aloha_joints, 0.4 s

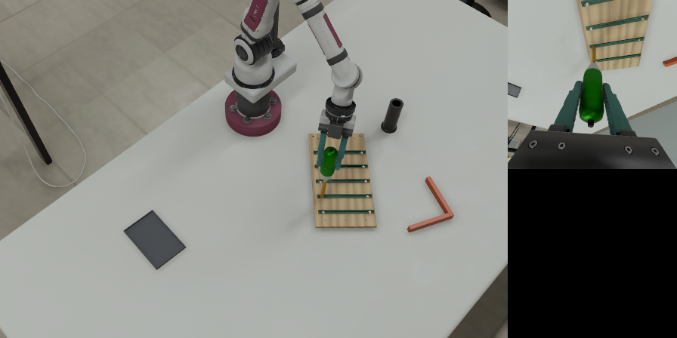R joints 1 9 123 -40 46 67, 347 -80 184, 18 -30 -94, 86 51 0, 35. Camera 769 -769 1345, -39 39 -83, 71 71 0
[0.025, 0.165, 2.155, -0.694, 0.803, 1.161, 0.44]

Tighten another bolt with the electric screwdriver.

[0.030, 0.169, 2.166, -0.689, 0.776, 1.174, 0.00]
